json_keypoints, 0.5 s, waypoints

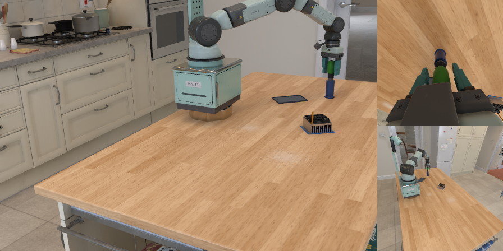R 402 477 130, 1 -1 -100, 91 -42 1, 60. Camera 955 -1665 642, -51 79 -34, 85 53 -4
{"arm": {"points": [401.3, 478.2, 249.6, 366.0, 494.3, 129.3, 438.1, 460.5, 130.0]}}

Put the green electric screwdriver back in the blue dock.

{"arm": {"points": [401.9, 477.2, 265.5, 366.2, 493.4, 145.3, 438.3, 459.5, 145.8]}}
